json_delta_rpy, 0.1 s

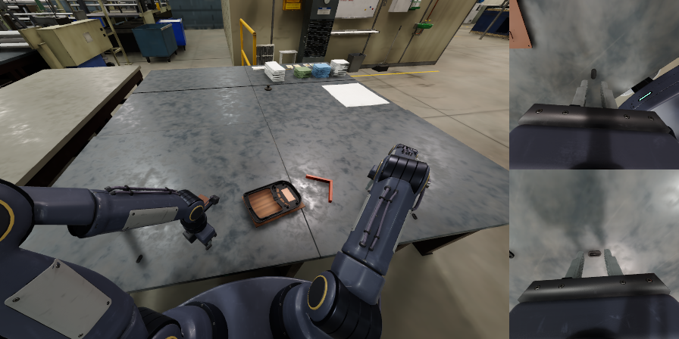R 451 -654 30, 1 -1 -100, 75 66 0, 38. L 318 123 74, 0 0 -100, -73 -68 0, 24. Base. Head -9 46. Camera 52 -15 685, 68 -11 -72, -16 -99 0

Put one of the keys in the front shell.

{}
